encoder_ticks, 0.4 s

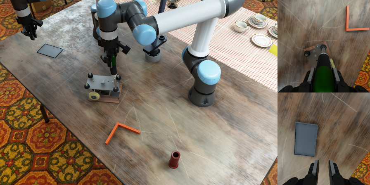R joints -30 -4 117 114 90 32, 502 -518 951, 0 0 -100, 88 47 0, 19. L joints 28 -4 100 97 90 -46, 407 83 1068, 1 0 -100, 96 27 1, 31. Camera 925 739 1859, -46 -43 -78, -68 73 0
1705,2006,3383,3346,3070,2411,19,2369,2005,3183,3151,3076,1525,31

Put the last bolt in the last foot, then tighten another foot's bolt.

1705,2006,3383,3346,3071,2412,19,2369,2004,3183,3149,3074,1524,1
